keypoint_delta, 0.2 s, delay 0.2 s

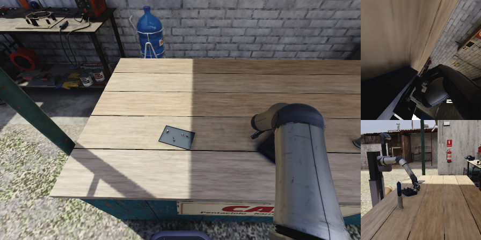R 493 569 427, 84 44 -32, 36 0 93, 0, tips 15 33 90, 16 45 91, 6 38 53, -8 36 48. Base. Head 0 50. Camera 607, 0 77 64, 100 0 0

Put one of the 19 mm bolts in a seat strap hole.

R500500500498500493503500506t500491500i499509500m500499502r500499502 B500500500
